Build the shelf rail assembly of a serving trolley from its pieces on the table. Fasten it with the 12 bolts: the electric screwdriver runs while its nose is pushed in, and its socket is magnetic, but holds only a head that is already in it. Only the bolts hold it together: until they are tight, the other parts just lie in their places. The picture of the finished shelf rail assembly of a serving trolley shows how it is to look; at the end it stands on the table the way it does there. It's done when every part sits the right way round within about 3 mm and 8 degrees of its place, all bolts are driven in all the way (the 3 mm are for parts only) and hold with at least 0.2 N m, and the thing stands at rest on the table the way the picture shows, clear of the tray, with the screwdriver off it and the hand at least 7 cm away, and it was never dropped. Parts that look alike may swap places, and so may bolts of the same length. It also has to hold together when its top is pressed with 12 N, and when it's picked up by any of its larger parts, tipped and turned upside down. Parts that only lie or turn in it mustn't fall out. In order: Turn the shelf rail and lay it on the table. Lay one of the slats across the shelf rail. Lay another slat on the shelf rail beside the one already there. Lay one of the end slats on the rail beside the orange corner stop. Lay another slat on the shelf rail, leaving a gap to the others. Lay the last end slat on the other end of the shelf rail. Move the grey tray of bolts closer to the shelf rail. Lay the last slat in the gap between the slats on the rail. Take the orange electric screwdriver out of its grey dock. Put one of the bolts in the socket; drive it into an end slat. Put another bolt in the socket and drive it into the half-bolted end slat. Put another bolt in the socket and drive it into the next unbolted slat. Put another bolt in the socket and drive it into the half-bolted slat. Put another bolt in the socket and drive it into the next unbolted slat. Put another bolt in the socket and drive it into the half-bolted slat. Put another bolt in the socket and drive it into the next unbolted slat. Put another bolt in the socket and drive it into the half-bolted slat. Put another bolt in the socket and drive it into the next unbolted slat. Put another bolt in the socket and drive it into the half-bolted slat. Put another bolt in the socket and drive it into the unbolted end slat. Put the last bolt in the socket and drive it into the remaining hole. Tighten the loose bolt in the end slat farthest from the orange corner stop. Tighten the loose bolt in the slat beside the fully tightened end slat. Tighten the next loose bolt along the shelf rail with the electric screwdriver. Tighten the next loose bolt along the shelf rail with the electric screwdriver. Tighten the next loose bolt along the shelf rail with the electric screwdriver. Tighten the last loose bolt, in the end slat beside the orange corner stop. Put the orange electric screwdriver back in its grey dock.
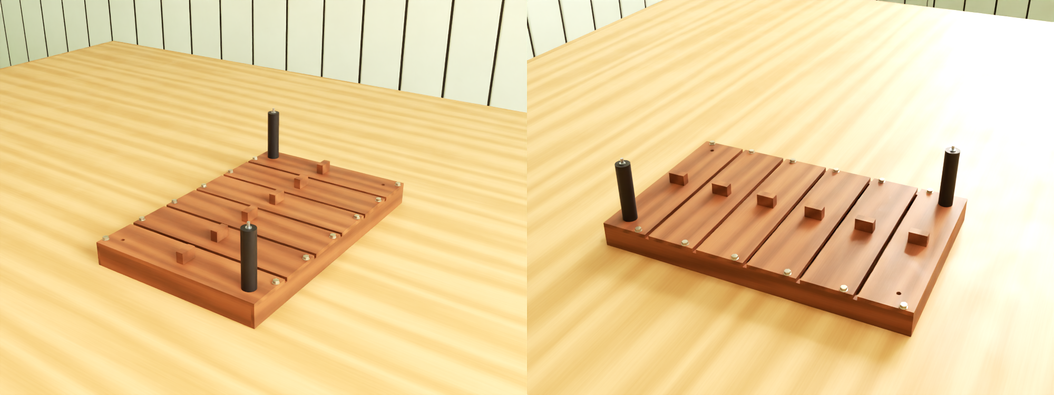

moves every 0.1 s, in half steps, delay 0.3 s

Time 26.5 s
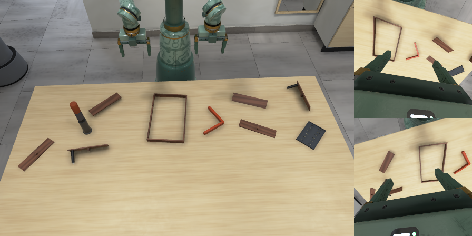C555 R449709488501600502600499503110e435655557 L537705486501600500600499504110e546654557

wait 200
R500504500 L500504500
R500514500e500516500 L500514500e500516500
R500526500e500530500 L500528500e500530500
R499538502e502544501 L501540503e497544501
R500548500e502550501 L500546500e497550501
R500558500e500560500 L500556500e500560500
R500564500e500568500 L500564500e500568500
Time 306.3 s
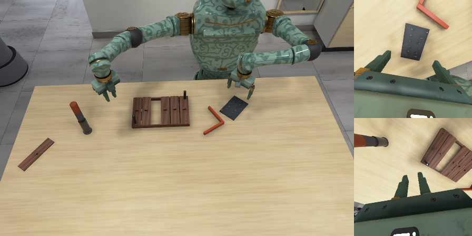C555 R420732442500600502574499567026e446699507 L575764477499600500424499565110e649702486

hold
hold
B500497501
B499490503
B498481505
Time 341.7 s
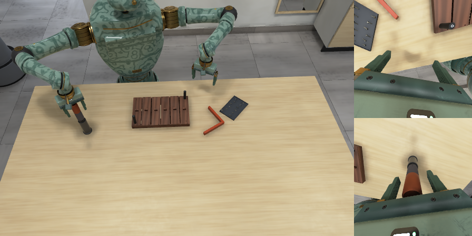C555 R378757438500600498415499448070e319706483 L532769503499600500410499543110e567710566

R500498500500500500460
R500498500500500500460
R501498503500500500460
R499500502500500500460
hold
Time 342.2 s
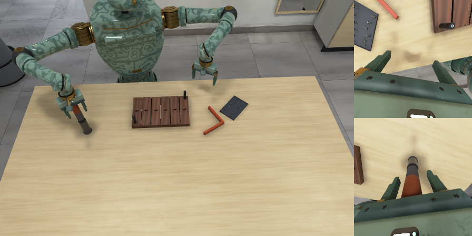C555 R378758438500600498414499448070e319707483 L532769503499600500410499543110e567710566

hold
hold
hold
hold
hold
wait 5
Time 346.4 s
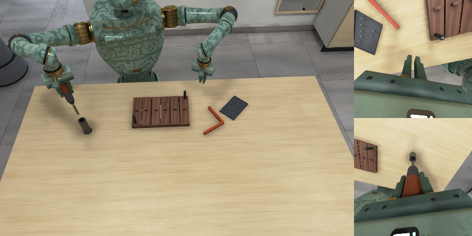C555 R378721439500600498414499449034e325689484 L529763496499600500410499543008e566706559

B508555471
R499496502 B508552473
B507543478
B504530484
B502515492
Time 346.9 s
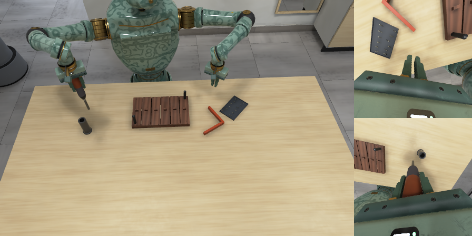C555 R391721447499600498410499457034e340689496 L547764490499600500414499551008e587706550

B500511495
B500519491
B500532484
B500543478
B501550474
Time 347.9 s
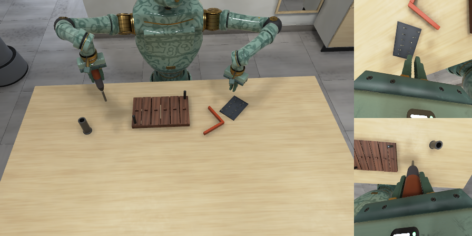C555 R410721459499600498405499469034e366689514 L570764481499600500421499562008e618706535

hold
hold
hold
hold
hold
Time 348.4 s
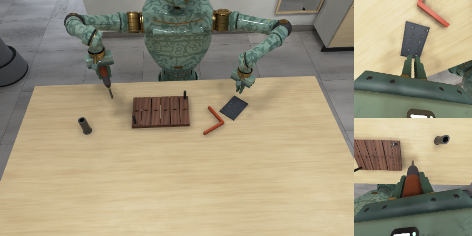C555 R416721463499600498404499473034e376689521 L576764479499600500424499565008e628706530

hold
hold
hold
hold
hold
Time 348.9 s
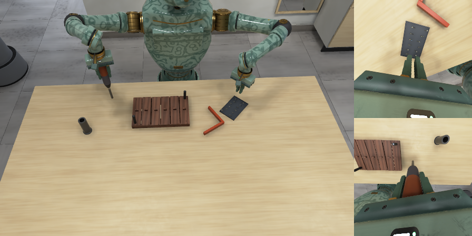C555 R416721463499600498404499473034e376689521 L576764479499600500424499565008e628706530

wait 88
R507498503 L499502502500506500500
R517498505500498500500 L499508502500516500500
R540498507 L498518499500532500500
R565498509500496500500 L498528495500548500500
R587500515500494500500 L494538493500564500500
R598500519500492500500 L490546494500578500500
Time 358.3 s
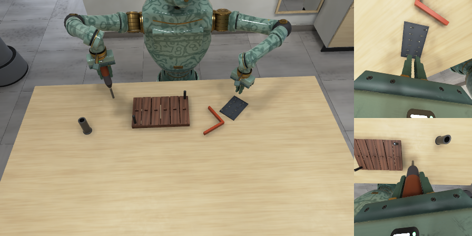C555 R418721464499600498404499472034e376689520 L576765479499600501429499571008e628706530

R605500522500492500500 L488548497500584500500
R606500520500494500500 L490546498499582502500
R608500521501494498500 L492548499499582502500
R608502521499492497500 L494550498499586502500e493506486
R606502520499492497500 L494546498498580499500
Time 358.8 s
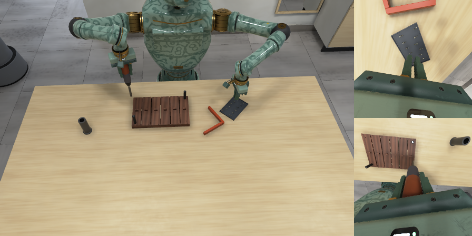C555 R443722467499600498406498467034e385688511 L575776478500600501487499599008e627709526

R607500518500494500500 L494538500498568499500
R611498518500494500500 L493528502500552500500
R615500520500492500500 L494518500499538502500
R613502519499492497500 L496510500499520502500
R609500517499492497500 L499502502500508500500
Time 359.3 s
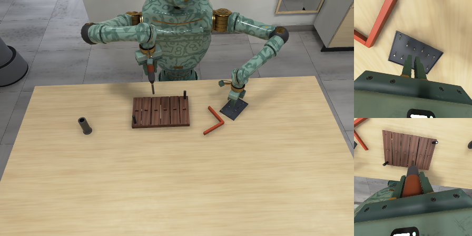C555 R471723472499600498408498461034e402686498 L575788477501600501554499584008e625711522

R609498517501492498500
R612498516500494500500 L500498500
R613502514498494499500
R611504514498494499500
R602504514498494499500
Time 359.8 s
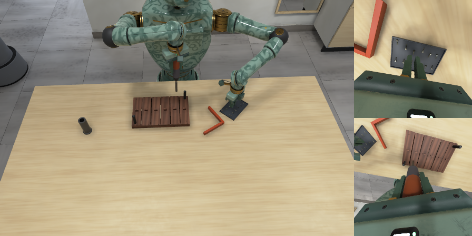C555 R501724476499600499411499454034e427685490 L575790477500600501565499576008e624712521

R594502513498494499500
R571502511499494497500
R546502509
R524500505
hold
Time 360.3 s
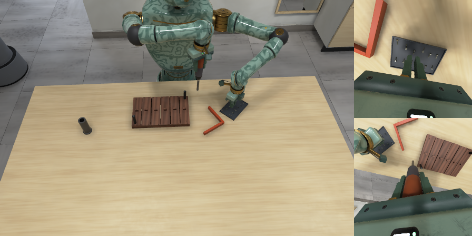C555 R528725480499600498414498450034e454684492 L575790477500600501565499576008e624712521

hold
hold
hold
hold
hold
hold
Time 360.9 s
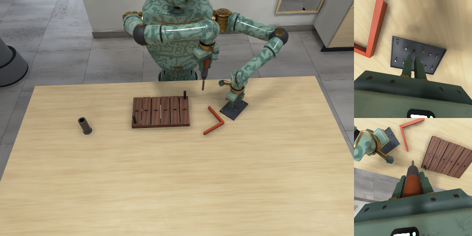C555 R532726480500600498414499449034e460684493 L575790477500600501565499576008e624712521

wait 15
L499500502
L497504503
L497512503
L497518503
L499518502
L499514502
L499512502
L497508501
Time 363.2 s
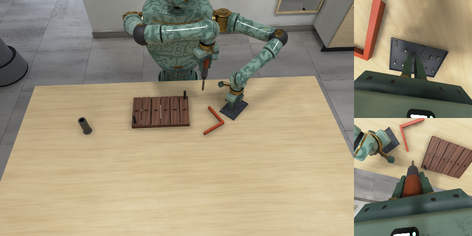C555 R532726480500600498414499449034e460684493 L574793477500600501565499576008e624713521

L497504501
hold
L500500500
hold
L500500500500500500492
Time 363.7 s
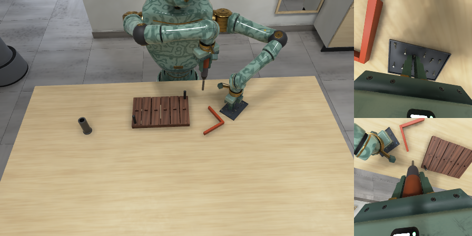C555 R532726480500600498414499449034e460684493 L574796477500600501565499576008e623714520

hold
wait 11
L499496502
L501490503
L497482501500498504500
L491476501500496511500
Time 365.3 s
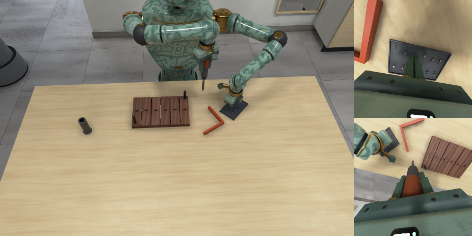C555 R532726480500600498414499449034e460684493 L574796477500600501565499576001e623714520

L481474503502490522500
L471474503504484534500
L461474506508480546500
L456474508510478556500
L454476508513476559500
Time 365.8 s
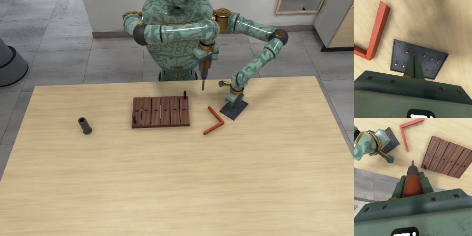C555 R532726480500600498414499449034e460684493 L572792477492600502562504579001e625714523

L456476508514476557500
L456476508516478558500
L456474508520480559500
L454472508521482560500
L455472506523482561500e500526506
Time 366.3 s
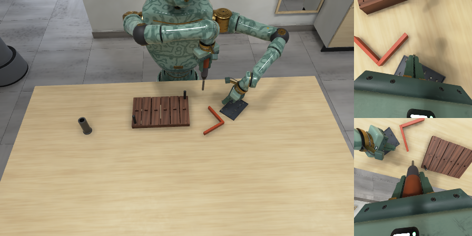C555 R532726480500600498414499449034e460684493 L561786479447585505539519590001e630720531

L458470507526486560500
L461470506525488557500
L458472507523492552500
L457474507520494547500
L452478507516496534500
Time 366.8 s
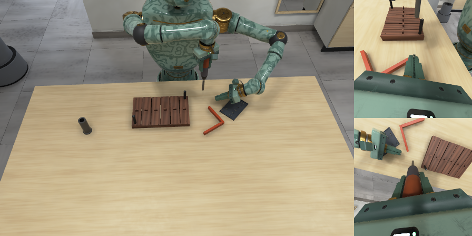C555 R532726480500600498414499449034e460684493 L549779481411545507514513598001e630727534

L450484506511498521500
L455488506
L463492507501500503500
L473494504
L481496503
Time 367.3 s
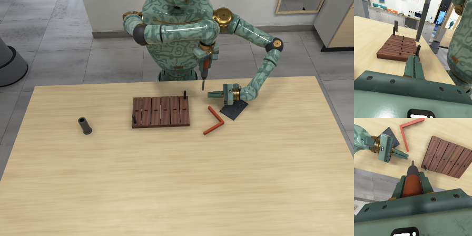C555 R532726480500600498414499449034e460684493 L537772482401510507507500600001e627735531

L490498503
L495498502
hold
hold
hold
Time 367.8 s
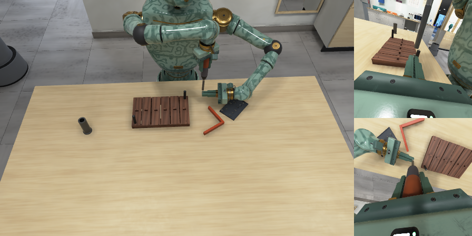C555 R532726480500600498414499449034e460684493 L530771483401508507507499600001e626737530

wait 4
L499498502500500500509
L499496502
L501492503
L501486503e504488500
L501482503
L499482502500500500509
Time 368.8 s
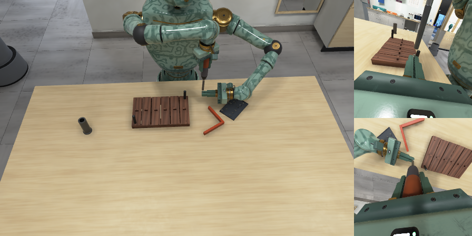C555 R532726480500600498414499449034e460684493 L530771483401508507507499600002e626737529

L498482499
L498486499
L500488500
L500486500
L500484500
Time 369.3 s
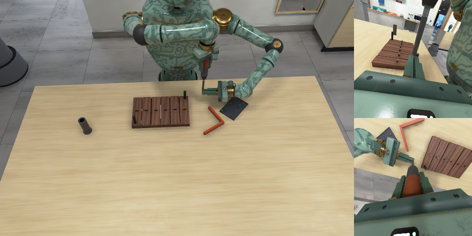C555 R532726480500600498414499449034e460684493 L530767483401508507507499600002e627734530

L500484500
L499486502
L499490502
L499496502
L499500502
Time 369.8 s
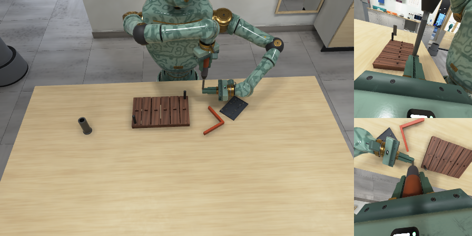C555 R532725480500600498414499449034e460684494 L530765483401509507507499600003e627733530

L499504502
L499502502
L499502502
hold
L499500502
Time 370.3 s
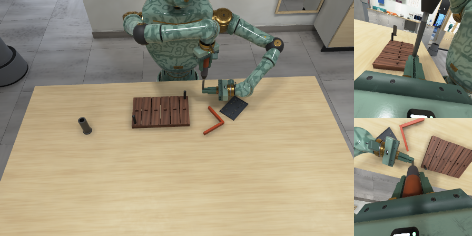C555 R532725480500600498414499449034e461684493 L531765483401509507507499600003e627733530

hold
hold
hold
hold
hold
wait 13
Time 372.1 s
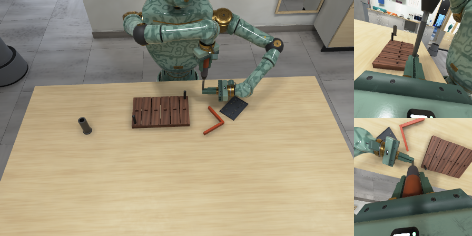C555 R532726480500600498414499449034e460684493 L530766483401509507507499600002e627734530

hold
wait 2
L499498502500500500518
hold
R499498502 L499500502
hold
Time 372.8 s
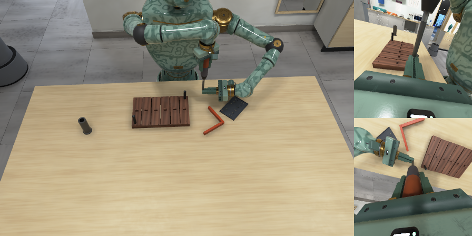C555 R532726480500600498414499449034e460684493 L530766483401509507507499600002e627734530

R499494502
R497490501
R496490499
R491492490
R485498479
R476508463
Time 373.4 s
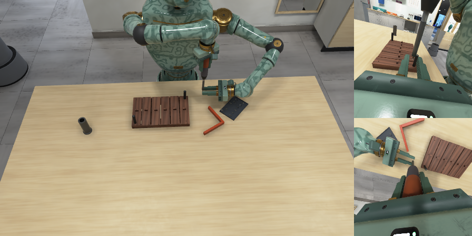C555 R532726480500600498414499449034e460684493 L530766483401509507507499600020e627734530

R467522448 L496502500499500497500
R459534434e471530480 L486506499499504491500
R452540425 L470516499497508481500e486488469
R450546420 L453530499494514467500
R451542429 L441536498491520458500
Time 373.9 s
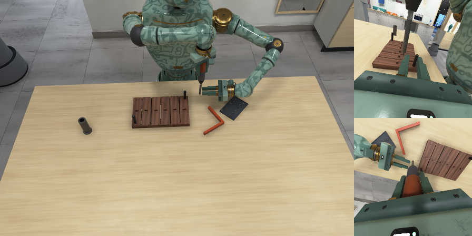C555 R527728473500600498414499449034e457685492 L530766483401509507507499600020e627734530

R457546440 L432552499490524449500
R467540448 L434552493490522449500
R478534463 L442546494491518458500
R487526480 L458538498495512470500
R495518491 L475532503496508483500
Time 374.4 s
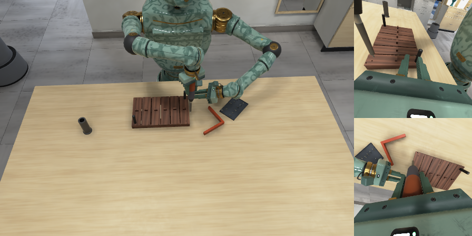C555 R515740453500600498414499449034e449693487 L518775483410539520522501598020e618728515

R499510497 L488524502
L495514502
L497508503
hold
hold
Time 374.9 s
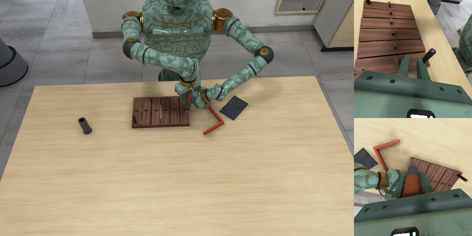C555 R511747447500600498414499449034e448698486 L508785482424560527532499595020e605724502

hold
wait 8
R501498496
R503502493
R503506493
R502508494
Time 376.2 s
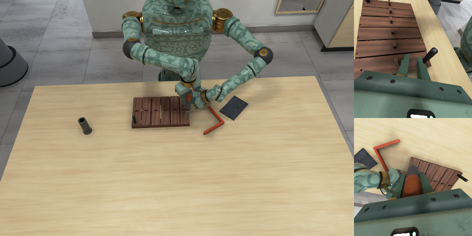C555 R511747448500600498414499449034e448698486 L508786482424560526532499595020e605725501

R501504498
R502502501
R501502503
R501502503
R499502502
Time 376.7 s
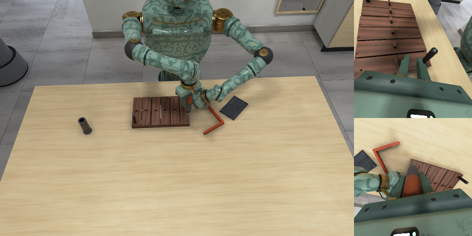C555 R512750445500600498414499449034e450699486 L508786482424560526532499595020e605725501

R499504502
hold
R500504500
hold
hold
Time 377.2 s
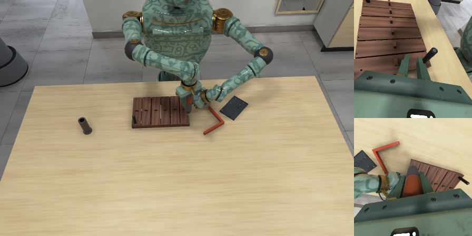C555 R512751446500600498414499449034e450700485 L508786482424560526532499595020e605725501

hold
hold
R499494502
R501488503
R501484503
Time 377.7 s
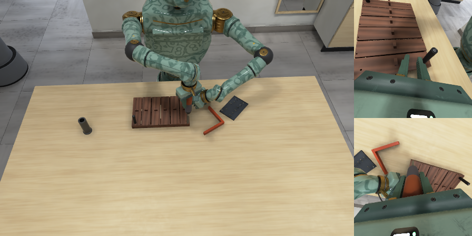C555 R512752445500600498414499449034e450700485 L508786482424560526532499595020e605725501

R501486503
hold
R501498503
R501502503
R499502502
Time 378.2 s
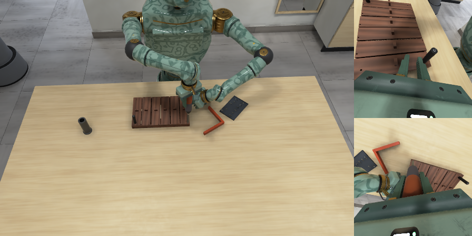C555 R512750445500600498414499449034e450699486 L508786482424560526532499595020e605725501

hold
hold
R502498501
hold
R502498505
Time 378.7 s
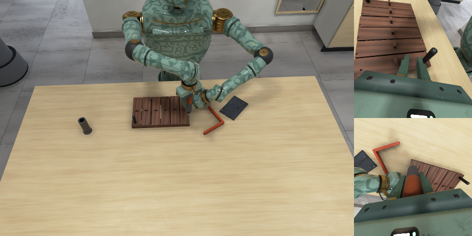C555 R513751446500600498414499449034e450700485 L508786482424560526532499595020e605725501

R500500504500500500500
R499502504
R497502501
R498504499
hold
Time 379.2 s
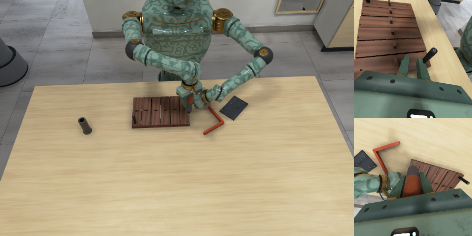C555 R513751446500600498414498449034e450699486 L507786482424560526532499595020e605725501

hold
L500498500
hold
hold
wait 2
R499496502
